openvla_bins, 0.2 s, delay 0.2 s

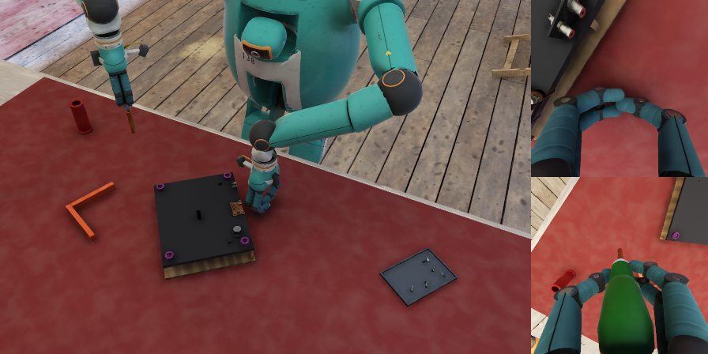R -355 -199 1169, -1 71 71, 39 65 -65, 17, tips 0 -17 145, 12 21 146, -12 14 146. L -3 73 1216, -1 71 71, 64 -54 55, 0, tips 0 4 128, 12 -3 130, -12 -4 130. Base. Camera 918, 1 -71 -70

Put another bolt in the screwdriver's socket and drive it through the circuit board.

128 128 128 128 128 128 6 128 128 128 128 128 128 128 128 128 131 126 123 135 91 117 0 128 128 128 128 128 128 128 128 128 128 128 128
